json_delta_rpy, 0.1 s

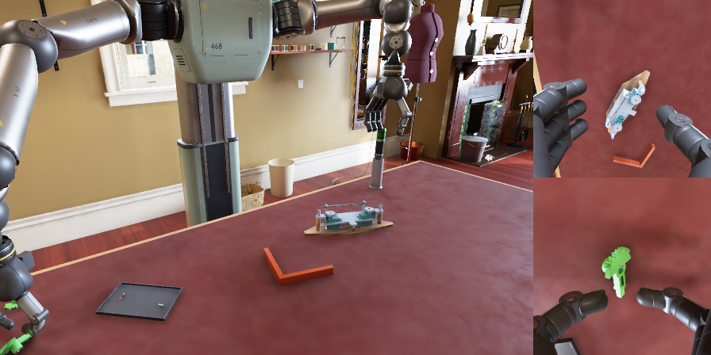R 463 -638 789, -1 0 -100, -74 -68 1, 25, tips 0 -22 129, 23 100 132, 0 21 130, -23 103 129. L 469 319 1031, 3 -5 -100, 100 0 3, 70, tips 0 44 145, 23 -43 146, 0 -44 147, -23 -43 147. Base. Camera 1122 -517 1256, -79 50 -35, 54 84 -2

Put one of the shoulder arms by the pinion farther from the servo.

{"right": {"position": {"x": 0.0, "y": -0.4, "z": -6.8}}}
